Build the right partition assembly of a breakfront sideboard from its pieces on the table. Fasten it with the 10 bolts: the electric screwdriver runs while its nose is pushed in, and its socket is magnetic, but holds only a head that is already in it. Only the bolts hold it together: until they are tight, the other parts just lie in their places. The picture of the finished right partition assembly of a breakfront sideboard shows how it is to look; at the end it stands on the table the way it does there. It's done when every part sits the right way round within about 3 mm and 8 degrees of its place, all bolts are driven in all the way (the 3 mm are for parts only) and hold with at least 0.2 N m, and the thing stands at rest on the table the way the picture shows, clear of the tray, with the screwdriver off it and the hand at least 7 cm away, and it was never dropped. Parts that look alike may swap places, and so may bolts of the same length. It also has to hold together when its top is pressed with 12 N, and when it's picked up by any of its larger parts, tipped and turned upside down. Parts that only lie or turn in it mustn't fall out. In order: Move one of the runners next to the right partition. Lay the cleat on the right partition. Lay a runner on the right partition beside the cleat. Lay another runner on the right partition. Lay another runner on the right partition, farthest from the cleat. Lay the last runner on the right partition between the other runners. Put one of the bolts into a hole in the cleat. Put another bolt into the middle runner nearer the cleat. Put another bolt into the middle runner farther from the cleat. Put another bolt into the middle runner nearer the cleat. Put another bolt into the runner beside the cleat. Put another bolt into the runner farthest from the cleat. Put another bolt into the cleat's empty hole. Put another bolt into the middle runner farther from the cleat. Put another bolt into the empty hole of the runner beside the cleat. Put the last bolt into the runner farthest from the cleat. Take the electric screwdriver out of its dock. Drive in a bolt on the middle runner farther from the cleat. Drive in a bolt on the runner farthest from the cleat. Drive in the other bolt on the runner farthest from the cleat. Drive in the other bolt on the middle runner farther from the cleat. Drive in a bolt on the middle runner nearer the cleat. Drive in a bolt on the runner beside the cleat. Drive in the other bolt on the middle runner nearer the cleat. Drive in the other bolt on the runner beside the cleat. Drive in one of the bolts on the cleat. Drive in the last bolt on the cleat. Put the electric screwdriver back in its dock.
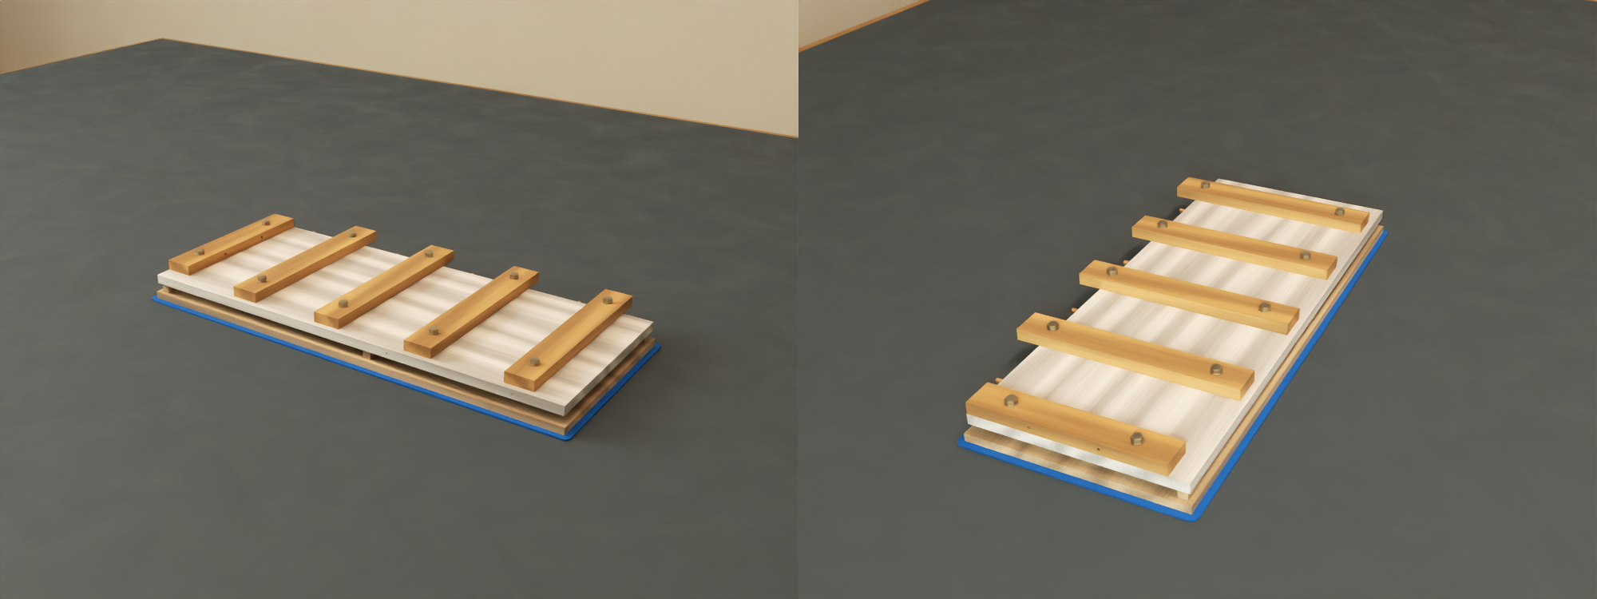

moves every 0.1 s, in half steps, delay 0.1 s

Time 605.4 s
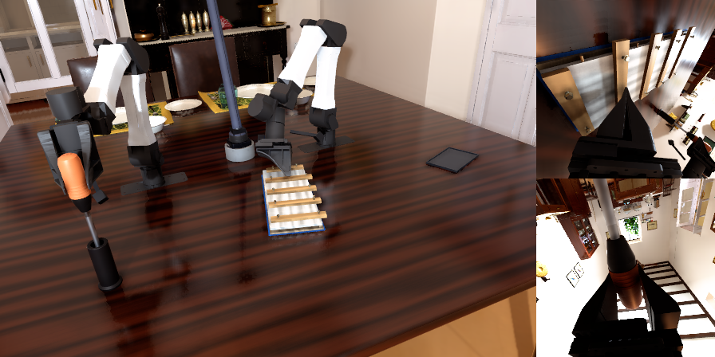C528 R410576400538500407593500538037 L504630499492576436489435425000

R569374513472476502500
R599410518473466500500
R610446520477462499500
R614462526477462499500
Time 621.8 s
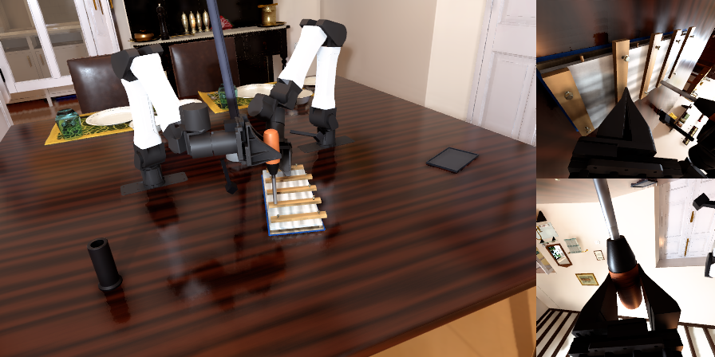C528 R499595466598499518482500598037 L504630499492576436489435425000

R505436494482502484500
R507412493475502478500
R507398493473502473500
R505386491470500471500
R505380494
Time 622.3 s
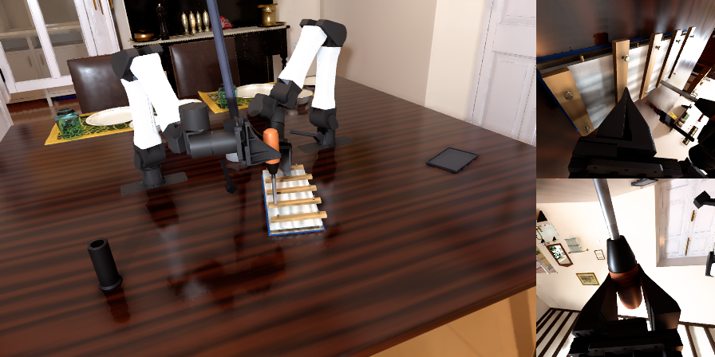C528 R499595466598499517483501598037 L504630499492576436489435425000

R504374496468500469500
R503376484471504472500
R505400473480508480500
R508434451488512487500
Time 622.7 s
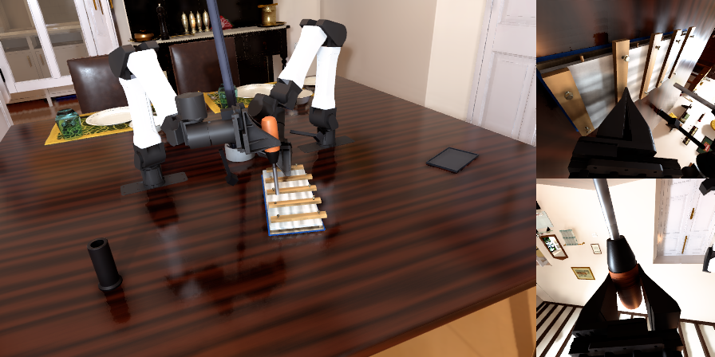C528 R500585464599495516484507598037 L504630499492576436489435425000

R509464436493514493500
R512476426493514493500
R511474424493514493500
R509470433490514491500
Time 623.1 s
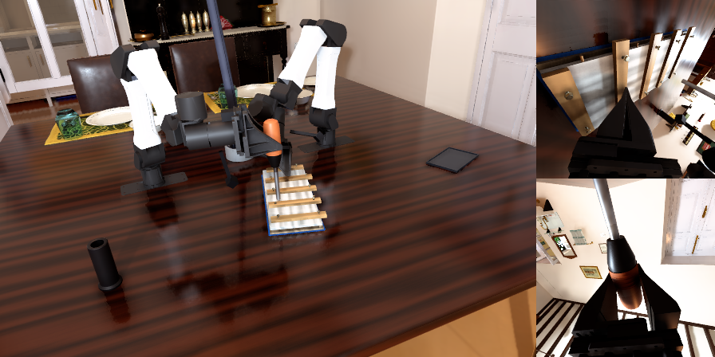C528 R501587454600497509491503600037 L504630499492576436489435425000

R508466443487512488500
R506474460485508490500
R504480477485504490500
R503474484485504490500
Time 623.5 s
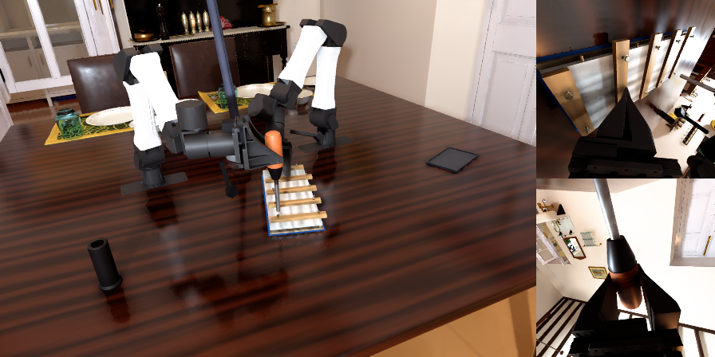C528 R501592448600499505495501600037 L504630499492576436489435425000

hold
hold
R501464490
hold
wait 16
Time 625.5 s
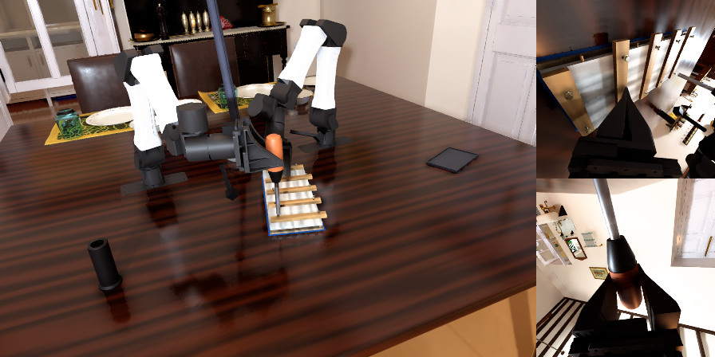C528 R501592448600499504496501600037 L504630499492576435489435425000

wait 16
R504462493484500488500
R505464497485498490500
R504464496485496490500
R504466496
R507466495
R504468493487500491500
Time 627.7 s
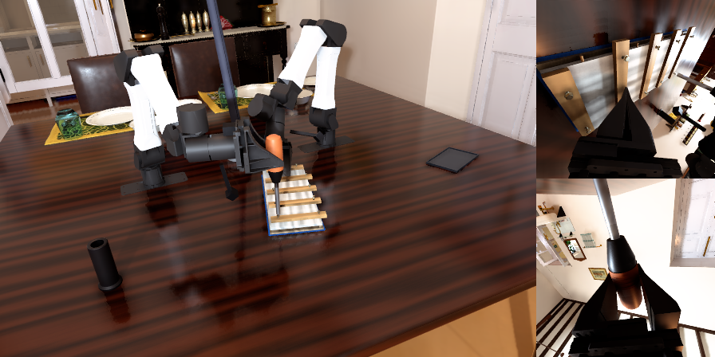C528 R501593449600500506494500600037 L504630499492576435489435425000

R502486494493500496500
R500508497501500501500
R500508500501500501500
R500508500501500501500
